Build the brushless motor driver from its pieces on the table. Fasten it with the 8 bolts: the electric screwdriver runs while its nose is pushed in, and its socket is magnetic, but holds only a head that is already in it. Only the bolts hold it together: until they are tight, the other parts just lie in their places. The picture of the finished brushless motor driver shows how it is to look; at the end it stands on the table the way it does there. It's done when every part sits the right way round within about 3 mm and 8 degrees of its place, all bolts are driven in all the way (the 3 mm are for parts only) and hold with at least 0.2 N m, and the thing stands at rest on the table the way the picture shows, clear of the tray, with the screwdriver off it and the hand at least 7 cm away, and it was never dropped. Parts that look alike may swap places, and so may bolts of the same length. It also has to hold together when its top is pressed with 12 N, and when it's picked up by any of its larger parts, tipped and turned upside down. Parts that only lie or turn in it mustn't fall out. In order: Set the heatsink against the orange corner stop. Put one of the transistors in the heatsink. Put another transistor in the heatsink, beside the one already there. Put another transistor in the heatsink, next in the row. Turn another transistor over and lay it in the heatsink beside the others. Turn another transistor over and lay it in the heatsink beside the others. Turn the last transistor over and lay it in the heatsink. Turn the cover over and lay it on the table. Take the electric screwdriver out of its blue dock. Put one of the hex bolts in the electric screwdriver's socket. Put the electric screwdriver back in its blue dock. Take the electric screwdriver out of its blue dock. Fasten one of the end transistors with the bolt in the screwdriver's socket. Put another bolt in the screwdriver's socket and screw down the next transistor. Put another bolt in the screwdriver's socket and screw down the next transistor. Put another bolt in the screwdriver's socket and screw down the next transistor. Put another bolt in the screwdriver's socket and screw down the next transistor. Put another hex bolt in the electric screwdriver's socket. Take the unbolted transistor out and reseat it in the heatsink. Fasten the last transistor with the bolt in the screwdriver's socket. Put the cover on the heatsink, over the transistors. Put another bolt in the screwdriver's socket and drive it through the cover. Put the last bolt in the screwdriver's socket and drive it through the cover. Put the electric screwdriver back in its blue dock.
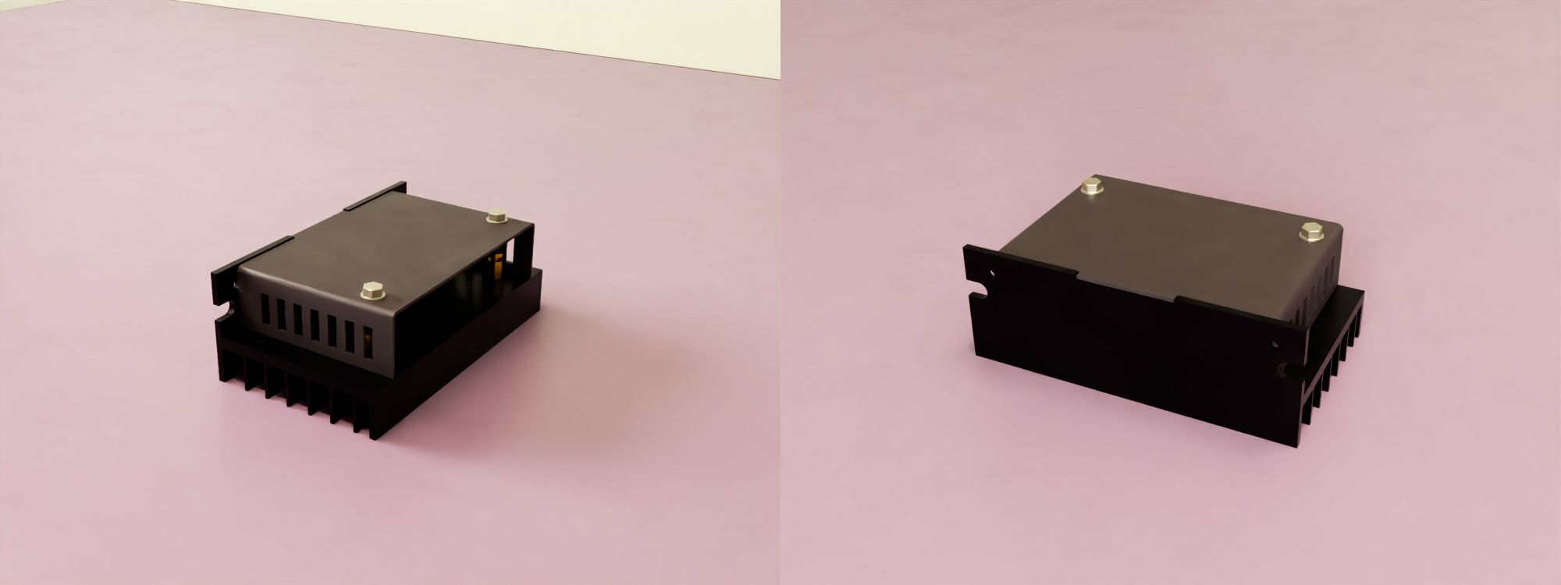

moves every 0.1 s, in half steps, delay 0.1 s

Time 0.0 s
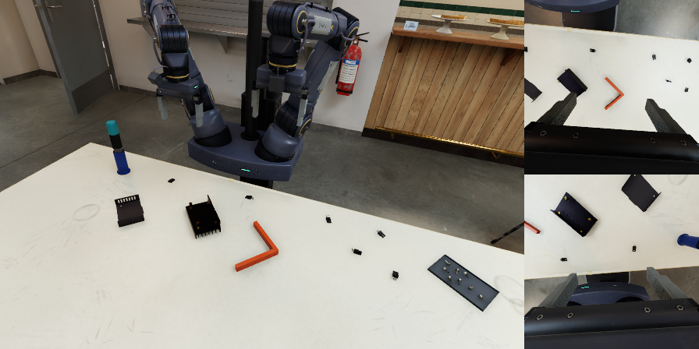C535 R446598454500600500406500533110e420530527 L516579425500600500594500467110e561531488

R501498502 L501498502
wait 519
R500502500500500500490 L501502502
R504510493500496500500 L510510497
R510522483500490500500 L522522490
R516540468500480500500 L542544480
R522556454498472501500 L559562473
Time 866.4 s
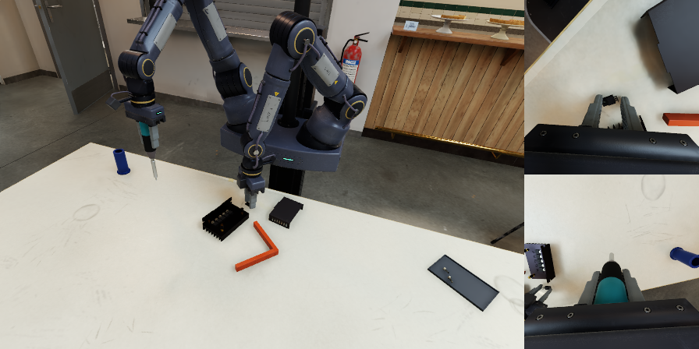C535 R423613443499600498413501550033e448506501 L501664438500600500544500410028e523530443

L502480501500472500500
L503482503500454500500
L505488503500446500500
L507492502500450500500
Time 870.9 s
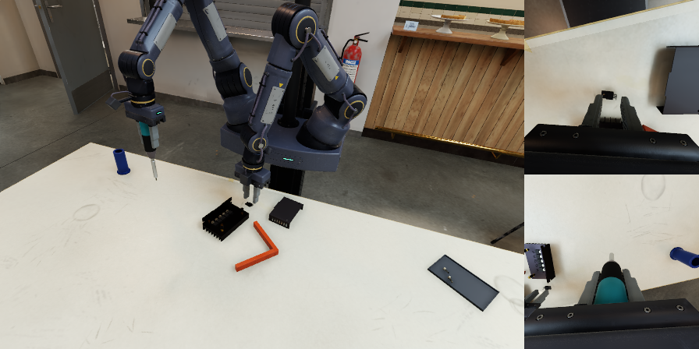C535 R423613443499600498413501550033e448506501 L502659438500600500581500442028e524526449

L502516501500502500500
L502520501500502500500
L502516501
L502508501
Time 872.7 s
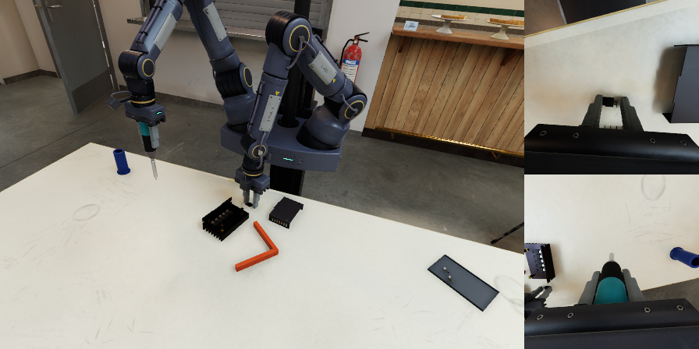C535 R423613443499600498413501550033e448506501 L502665438500600500580500440028e521530447

hold
hold
hold
hold
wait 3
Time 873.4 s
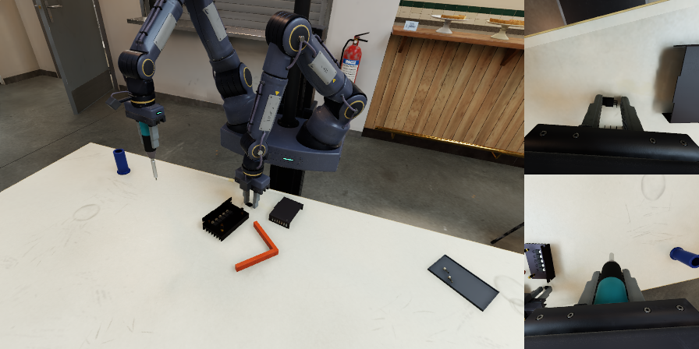C535 R423613443499600498413501550033e448506501 L502665438500600500580500440028e521530447

hold
L502500499500500500496
hold
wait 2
L502498501498500501496
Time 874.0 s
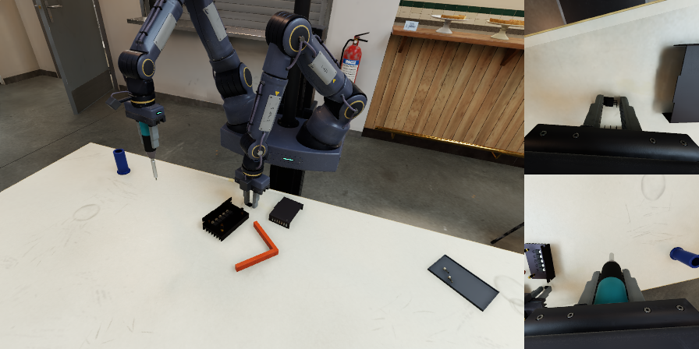C535 R423613443499600498413501550033e448506501 L502665438500600500580500440024e521530447

hold
L502500501500500500496
L502500501
L501500502501500502496
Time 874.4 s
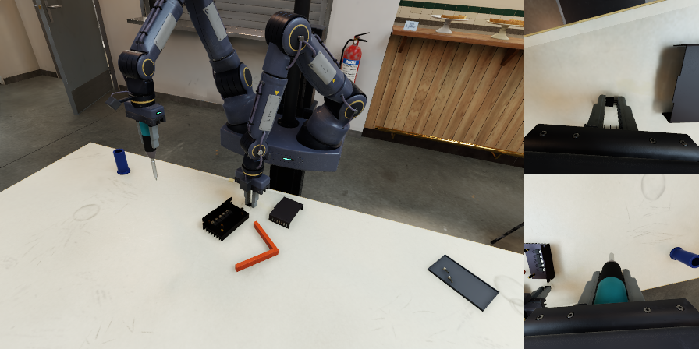C535 R423613443499600498413501550033e448506501 L502665438500600499580500440018e520530447

hold
L502496501500500500500
L502488501
L502476501
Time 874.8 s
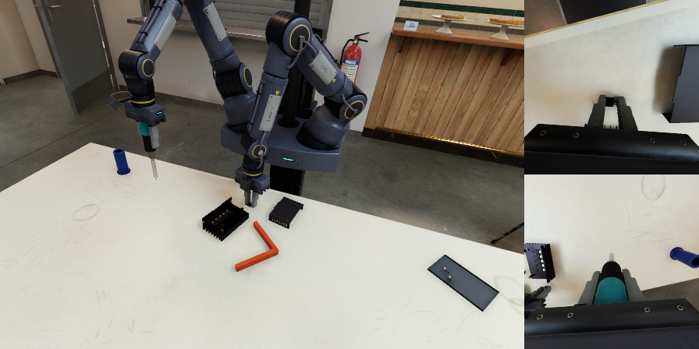C535 R423613443499600498413501550033e448506501 L502664438500600500580500440018e521530447

L502460501
L502454501
L500464500
L500476500
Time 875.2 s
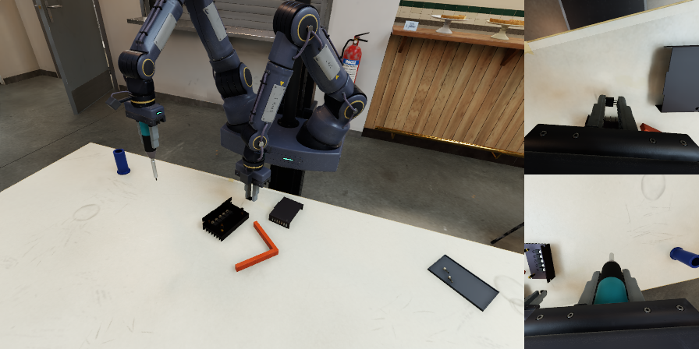C535 R423613443499600498413501550033e448506501 L502658438500600500580500440018e525525449

hold
L502496501
hold
hold
hold
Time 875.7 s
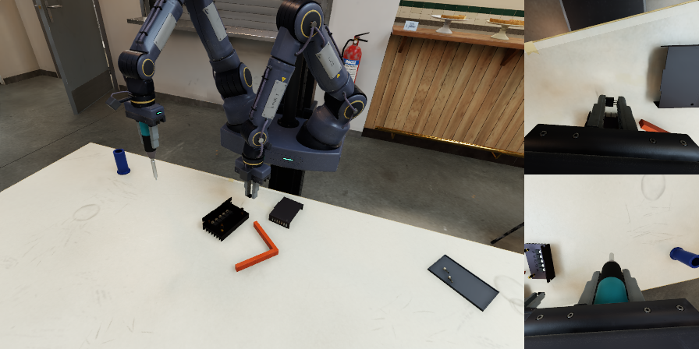C535 R423613443499600498413501550033e448506501 L502655438500600500580500440018e527522450

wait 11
L502494501
L502486499
L497476497
L488470487
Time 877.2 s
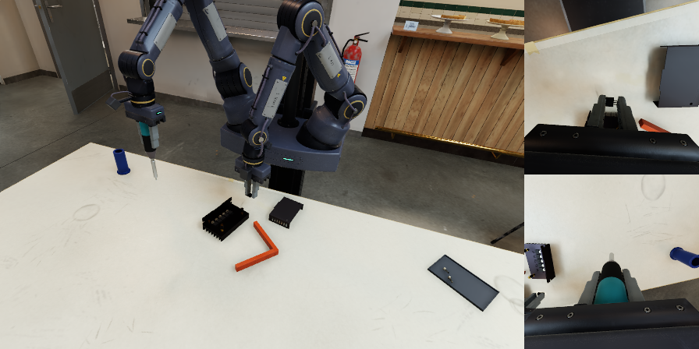C535 R423613443499600498413501550033e448506501 L502654438500600500580500440018e528522450

L473472472
L456482454
L450496448
L456510454
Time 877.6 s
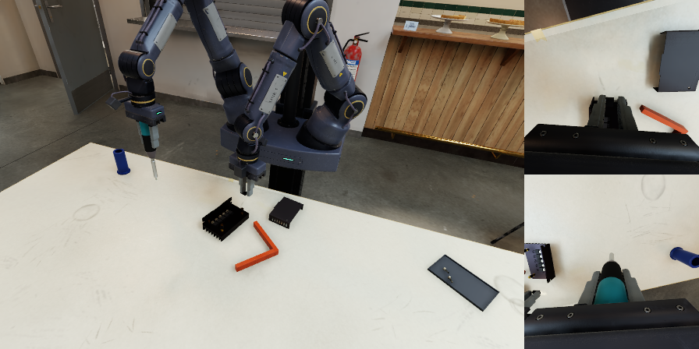C535 R423613443499600498413501550033e448506501 L496649432500600500580500440018e530521449

L470522467500500500500
L485534483
L496538495
L502532501
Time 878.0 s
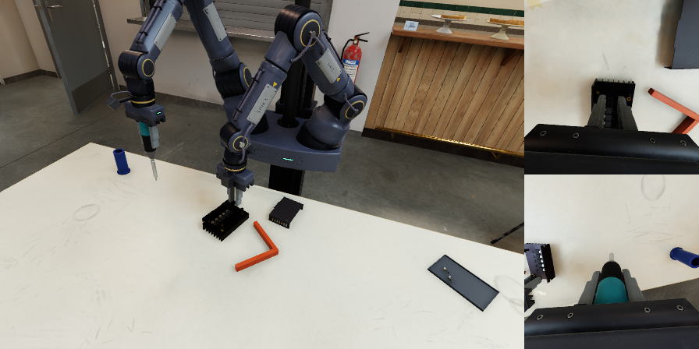C535 R423613443499600498413501550033e448506501 L489652425500600500580500440018e525527444

L502518501
hold
L502500501
hold
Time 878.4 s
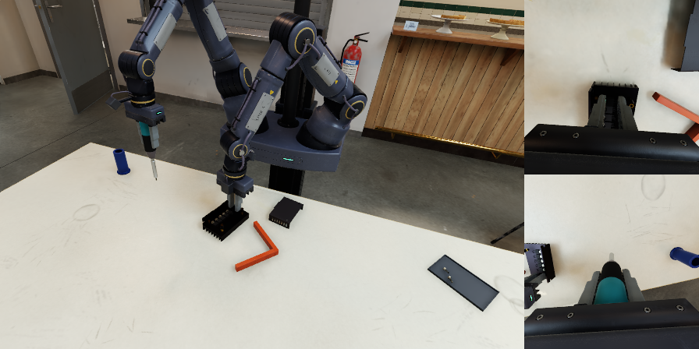C535 R423613443499600498413501550033e448506501 L489658425500600500580500440018e523531443

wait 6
L502500499
L502504499500498500500
L502508501
L502508501
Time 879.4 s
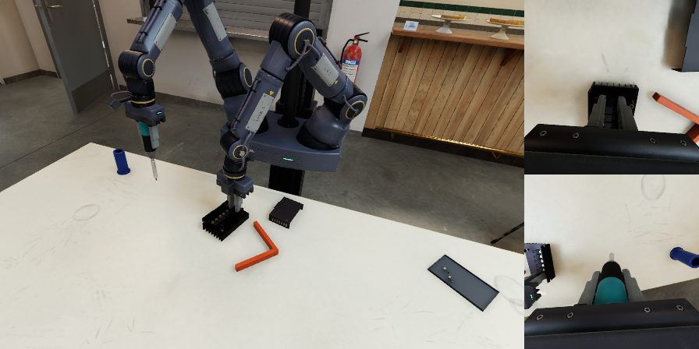C535 R423613443499600498413501550033e448506501 L489658425500600500581500441018e523531443

L502506499
L502506499
L502506501
L502498501
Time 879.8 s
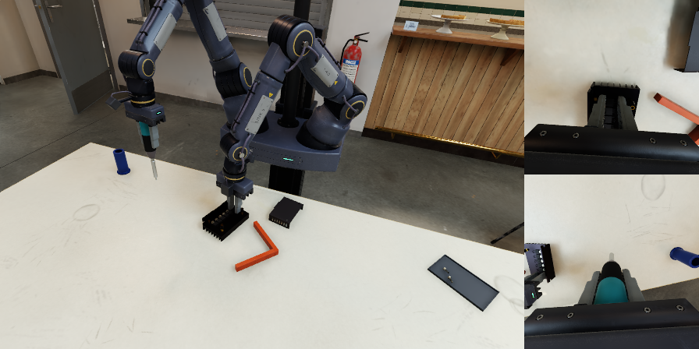C535 R423613443499600498413501550033e448506501 L489659425500600500581500441018e522532442

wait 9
L502500501
L503502503
hold
L502504501
hold
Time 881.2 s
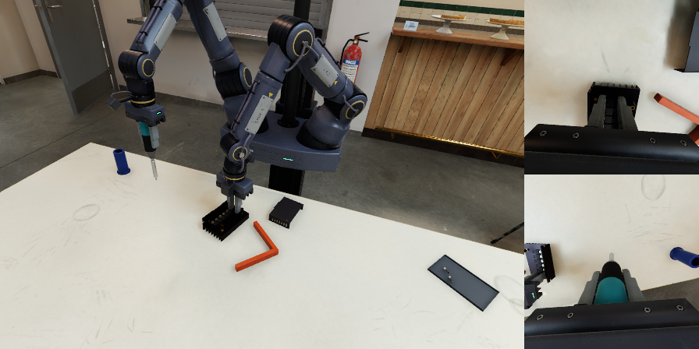C535 R423613443499600498413501550033e448506501 L489659425500600500581500441018e522532443

hold
L502502501
hold
hold
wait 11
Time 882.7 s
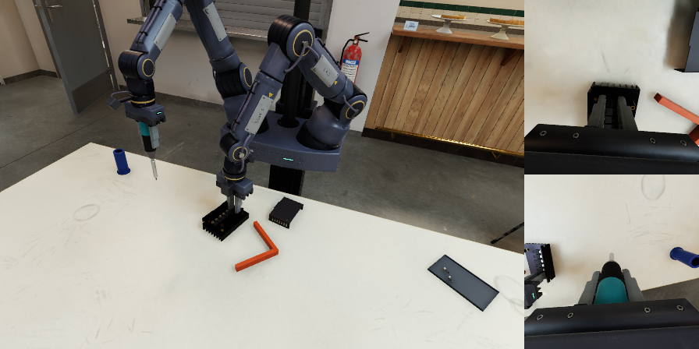C535 R423613443499600498413501550033e448506501 L489659425500600500581500441018e522532442

hold
hold
hold
hold
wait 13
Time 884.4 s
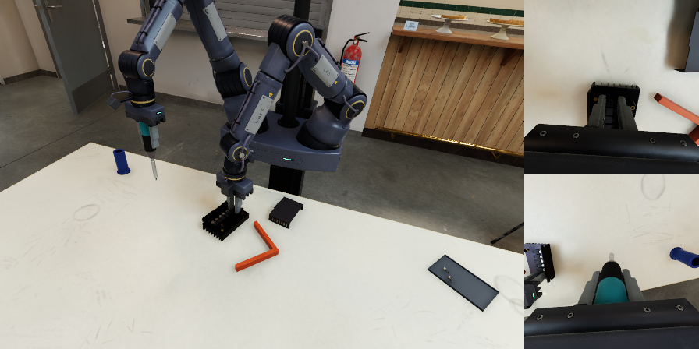C535 R423613443499600498413501550033e448506501 L489659425500600500581500441018e522532442

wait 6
L502502501500500500515
L502502501500500500504
hold
L503498503
L503492503
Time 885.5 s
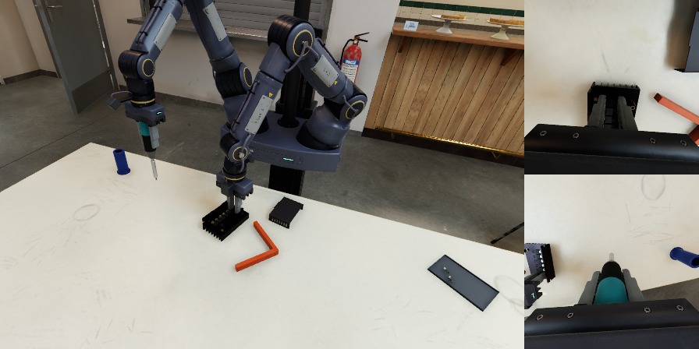C535 R423613443499600498413501550033e448506501 L489659425500600500581500441018e522532442

L502476501
L502460501500500500489
L502452499503494503500
L503454497506484507500
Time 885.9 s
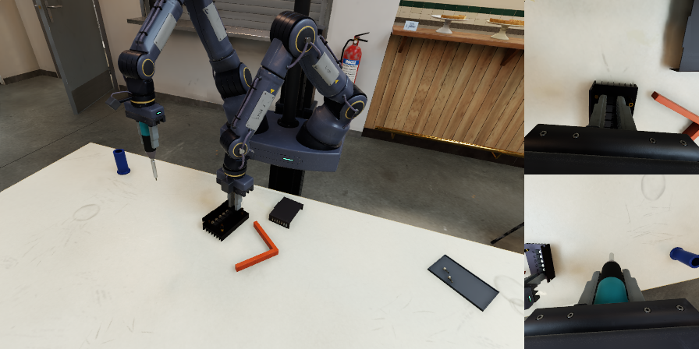C535 R423613443499600498413501550033e448506501 L489655425500600500581500441011e524529444

L504468493512470513500
L502482491518456520500
L501494489523448523500
R504496501 L501494489527446522500
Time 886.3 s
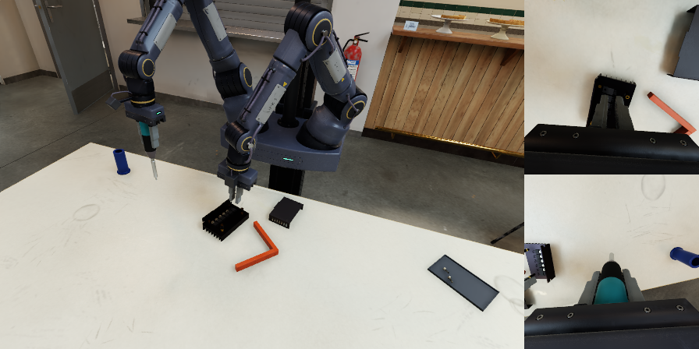C535 R423613443499600498413501550033e448506501 L489649424491599507590511458011e533525439

R516496500 L503494489530448519500
R532494495 L503494487532450518500
R559494488 L503494487533452515500
R584494480 L504494486537450514500
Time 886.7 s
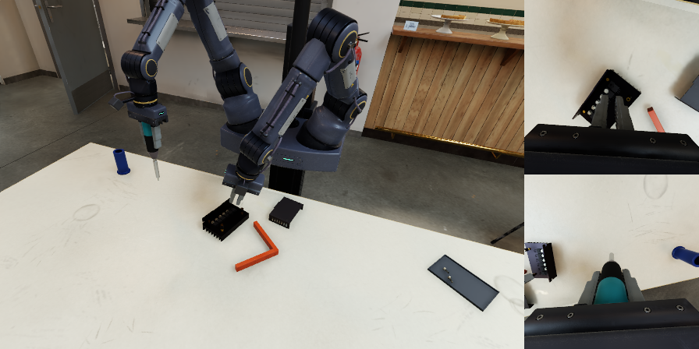C535 R426613442499600498413501550033e449506501 L489648421472594520596528498011e545527427

R599496476 L503492489539454512500
R607496474 L503492489541454511500
R607496474 L503494489544458508500
R606494476 L503494487546458508500
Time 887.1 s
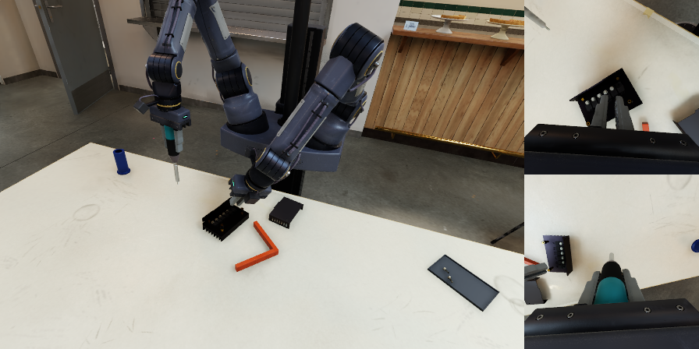C535 R445613438499600498413500550033e453504500 L489646418455583533587531539011e557533417

R606494476 L503494487548460507500
R606496476 L501494489547464505500
R605498475 L502500491547468503500
R601498474 L498510494542472503500
